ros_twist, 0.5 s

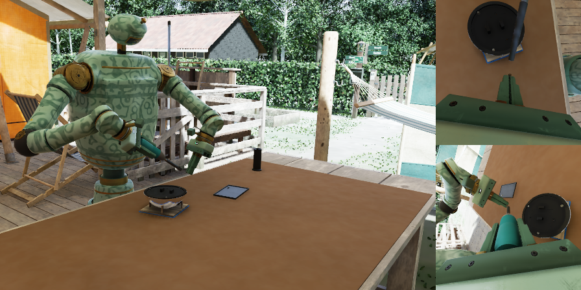R 433 -167 210, 20 79 -58, 58 -57 -58, 37. L 470 -5 110, -12 -46 -88, -96 28 -1, 2. Base. Camera 1463 -1126 522, -60 78 -20, 79 61 3

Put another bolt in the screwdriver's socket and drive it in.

right_twist: {linear: {x: 0.000, y: 0.000, z: 0.000}, angular: {x: 0.00, y: 0.00, z: 0.00}}
right_gripper: {position: 0.027}
left_twist: {linear: {x: -0.005, y: -0.010, z: -0.013}, angular: {x: -0.01, y: 0.02, z: 0.03}}
left_gripper: {position: 0.000}
cmd_vel: {linear: {x: 0.000, y: 0.000}, angular: {z: 0.000}}
